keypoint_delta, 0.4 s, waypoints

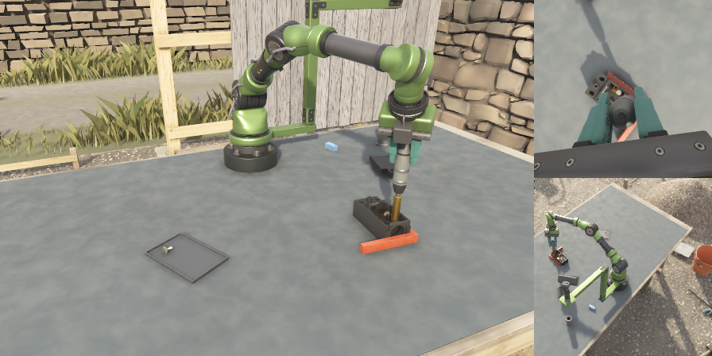R 278 314 767, 19 91 38, 90 0 -43, 30. Camera 493, 0 43 90, 100 1 0

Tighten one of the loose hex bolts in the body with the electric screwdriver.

R502507498528501487474500513
